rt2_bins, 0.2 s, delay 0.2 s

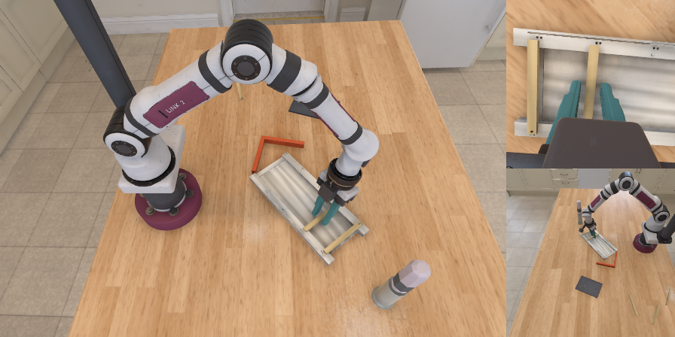R 398 -54 790, -19 -15 -97, -62 78 0, 24. Camera 282 -392 1489, -7 57 -82, 100 3 -6

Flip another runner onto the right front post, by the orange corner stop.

0 128 158 135 124 134 143 164
